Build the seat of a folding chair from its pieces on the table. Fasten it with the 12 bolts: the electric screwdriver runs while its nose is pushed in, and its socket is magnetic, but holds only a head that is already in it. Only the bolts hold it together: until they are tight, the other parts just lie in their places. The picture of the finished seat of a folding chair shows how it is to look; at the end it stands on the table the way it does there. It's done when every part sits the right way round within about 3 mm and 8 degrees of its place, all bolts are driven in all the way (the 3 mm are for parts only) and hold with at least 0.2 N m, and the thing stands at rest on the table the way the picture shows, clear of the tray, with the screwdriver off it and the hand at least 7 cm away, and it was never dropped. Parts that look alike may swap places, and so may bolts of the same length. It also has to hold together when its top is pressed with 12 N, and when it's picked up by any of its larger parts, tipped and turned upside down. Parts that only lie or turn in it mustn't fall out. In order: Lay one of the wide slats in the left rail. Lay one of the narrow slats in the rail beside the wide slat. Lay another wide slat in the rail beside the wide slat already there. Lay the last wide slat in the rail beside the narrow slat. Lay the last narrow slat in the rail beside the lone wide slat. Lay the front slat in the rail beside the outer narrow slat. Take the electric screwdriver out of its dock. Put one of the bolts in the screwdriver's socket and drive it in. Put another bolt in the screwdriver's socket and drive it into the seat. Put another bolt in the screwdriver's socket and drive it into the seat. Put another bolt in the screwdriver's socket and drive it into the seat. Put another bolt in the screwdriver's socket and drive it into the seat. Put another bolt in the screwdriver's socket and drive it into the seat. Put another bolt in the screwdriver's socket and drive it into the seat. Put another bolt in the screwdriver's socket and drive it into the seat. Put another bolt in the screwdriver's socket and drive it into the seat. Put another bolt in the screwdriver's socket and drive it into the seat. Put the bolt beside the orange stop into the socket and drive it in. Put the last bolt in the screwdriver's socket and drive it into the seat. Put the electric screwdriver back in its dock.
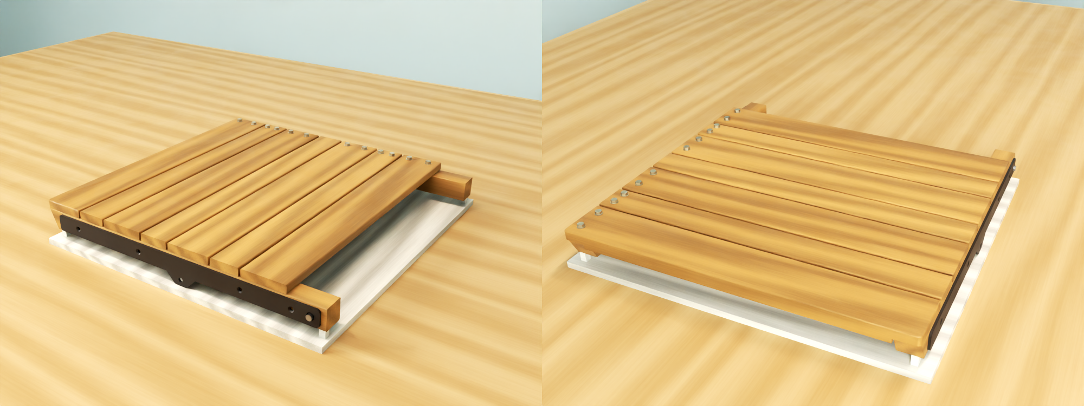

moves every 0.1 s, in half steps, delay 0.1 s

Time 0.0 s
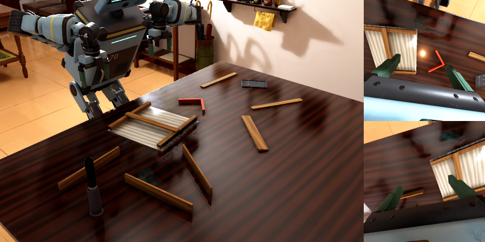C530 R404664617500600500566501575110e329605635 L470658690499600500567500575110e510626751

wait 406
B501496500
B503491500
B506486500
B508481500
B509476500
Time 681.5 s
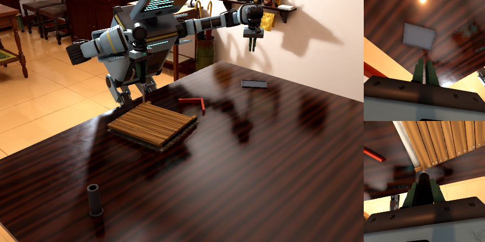C530 R446681677500600499433499425029e374650671 L596681765500600500401500513008e574652834

hold
R502510499
hold
hold
hold
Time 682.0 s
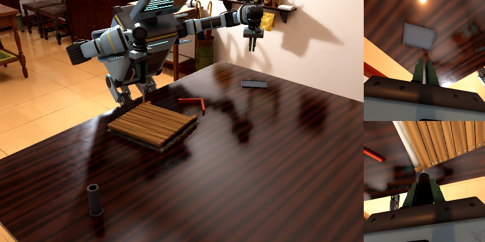C530 R446681677500600499433499425029e374650671 L596681765500600500401500513008e574652834

R500510500
hold
hold
hold
hold
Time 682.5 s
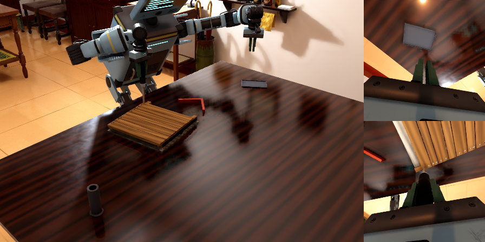C530 R446681677500600499433499425029e374651671 L596681765500600500401500513008e574652834

hold
hold
R500510500
hold
hold
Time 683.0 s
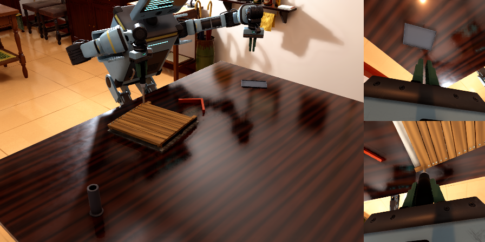C530 R446681677500600499433499425029e374651671 L596681765500600500401500513008e574652834

hold
R501510497
hold
hold
R500510500
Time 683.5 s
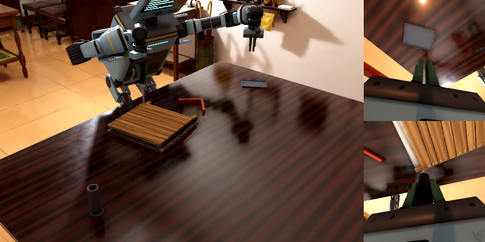C530 R446682677500600499434500425029e373651671 L596681765500600500401500513008e574652834

hold
hold
hold
hold
hold
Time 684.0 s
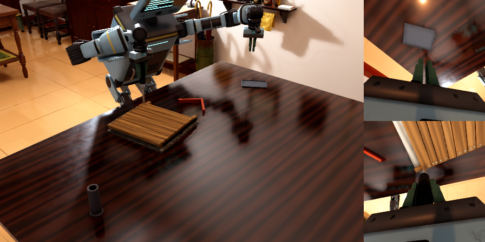C530 R446682677501600499434499425029e373651671 L596681765500600500401500513008e574652834

R500510500
hold
hold
hold
hold
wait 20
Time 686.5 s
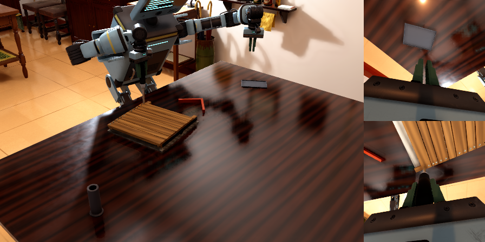C530 R446682677501600499433499425029e373651671 L596681765500600500401500513008e574652834

hold
hold
hold
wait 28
R502508499
R502502499
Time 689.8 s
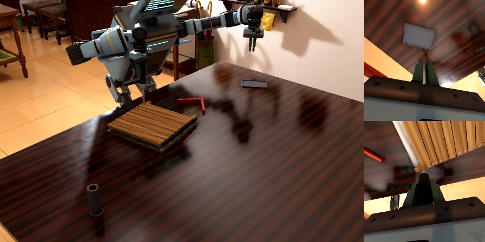C530 R446682677501600499433499425029e373651671 L596681765500600500401500513008e574652834

R502494499
R500480500
R500464500
R502444499
R504436495500504500500
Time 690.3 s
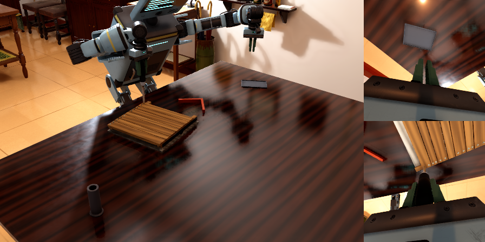C530 R446676677501600499433500425029e375648671 L596681765500600500401500513008e574652834

R512430485500514500500
R521434474500522500500
R534446464500532500500e541464504
R543458456500538500500
R545468452498542501500
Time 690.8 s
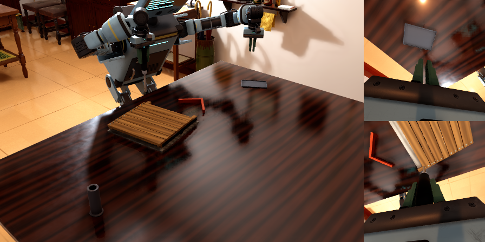C530 R452660670501600500420500440029e385639672 L596680765500600500401500513008e574652834

R544474450498542501500e548472507
R543480448499542498500
R541486449499542498500
R539496451500542500500
R537500454498540501500
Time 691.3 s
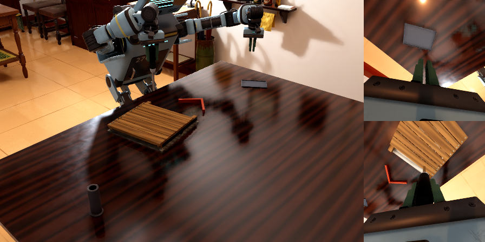C530 R463654658500600500404500472029e396634673 L596681765500600500401500513008e573652834

R533504459497534499500
R528504465497528499500
R521504477500520500500
R513502487500512500500
hold
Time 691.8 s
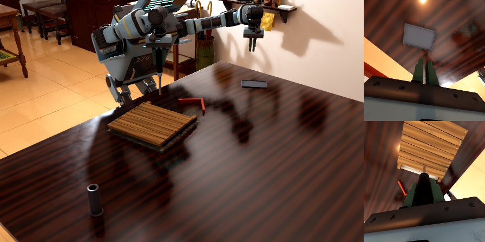C530 R471655648500600499400500501029e407633675 L596681765500600500401500513008e573652834

R502498499
R500498500
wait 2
R500498500500502500500
B501498500
R500498500500500500500 B502495501
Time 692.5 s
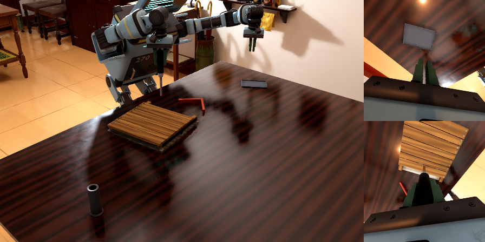C530 R472655648500600499400500504029e408633675 L596681765500600500401500513008e573652834

B503493501
B503492501
B504490501
R499498503 B505487502
B506485502
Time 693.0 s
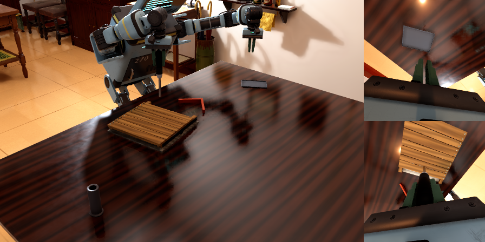C530 R470655644500600499400500503029e406633670 L594681762500600500401500512008e571652830

B507483502
B508481503
B508480503
L500500500 B509478503
R500498500 B510476503
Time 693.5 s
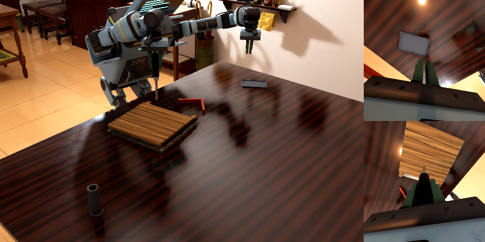C530 R467655636500600499400500502029e403633663 L589681755500600500401500512008e566652823

B511474504
B511473504
B512471504
B512470504
B513468504
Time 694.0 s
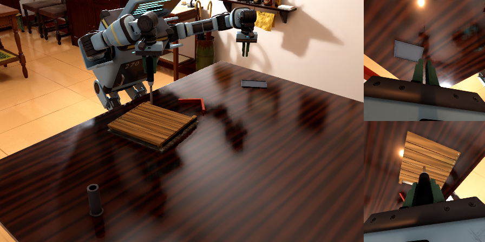C530 R461655621500600499400500501029e396633646 L582681742500600500401500510008e556652809

B514467504
B514466505
B514465505
B515464505
B515463505
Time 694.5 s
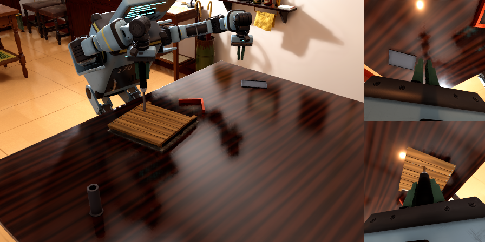C530 R455655606500600499400500499029e390633631 L574681729500600500400500508008e549652797

B516462505
B516461505
B516461506
B516461506
B517460506
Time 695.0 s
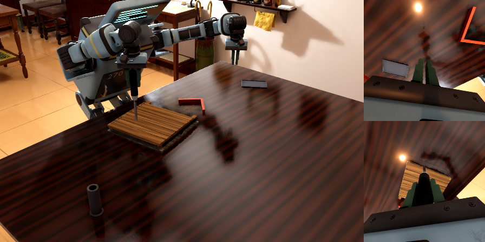C530 R448655587500600499400500497029e383633611 L564681712500600500400500506008e538652779

B517459505
B517459505
B516460505
B516460506
B517460506
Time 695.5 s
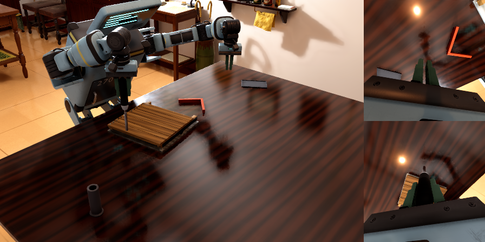C530 R441655566500600499400500495029e375633589 L555681694500600500400500504008e527652761

B517460506
B516460505
B516461505
B516462505
B515463505
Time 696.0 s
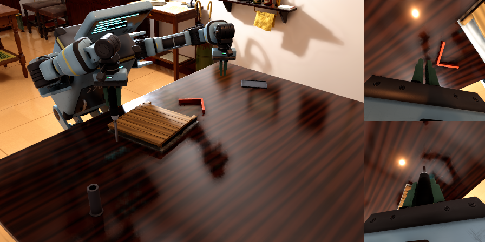C530 R435655546500600499400500493029e369633567 L546681676500600500400500502008e516652742

B515463505
B515464505
B514465505
B514467505
B513468505
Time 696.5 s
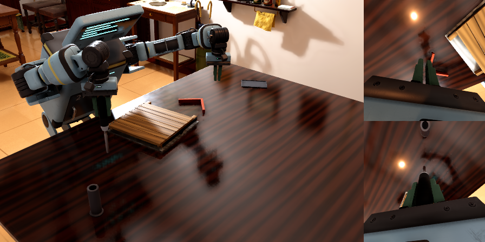C530 R429655526500600499400500491029e362633544 L537681658500600500400500500008e505652722

B513469504
B512470504
B512472504
B511474504
B510475503
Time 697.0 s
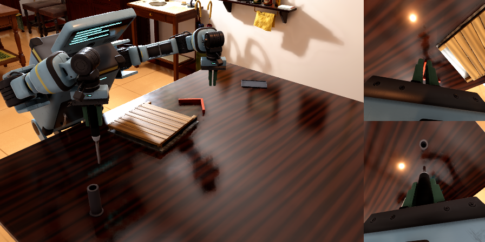C530 R425655512500600499401500489029e358633531 L531681646500600500400500499008e500652711

B509477503
B509479503
B508481503
B507482502
B506484502
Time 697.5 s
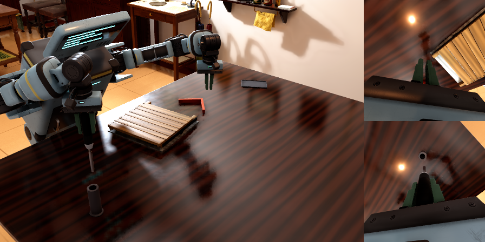C530 R422655501500600499401500488029e355633518 L527681636500600500400500498008e494652700

B506486502
B505488502
B504491501
B503493501
B502495501
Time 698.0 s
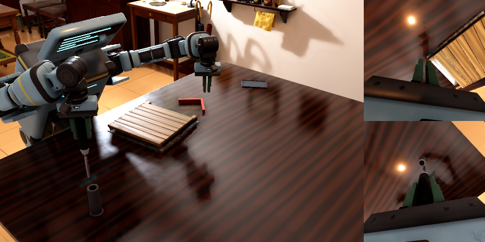C530 R420655493500600499401500487029e353633510 L524681629500600500400500497008e491652693

B501497501
hold
hold
hold
hold
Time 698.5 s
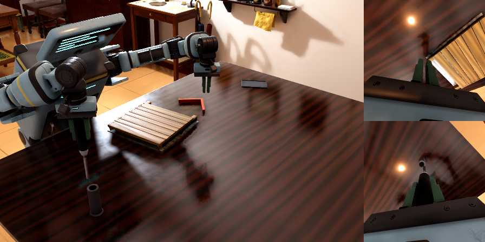C530 R420655493500600499401500487029e353633510 L523681629500600500400500497008e490652693

hold
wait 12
R501502497
R502508496
R506516494500498500500
R509524492
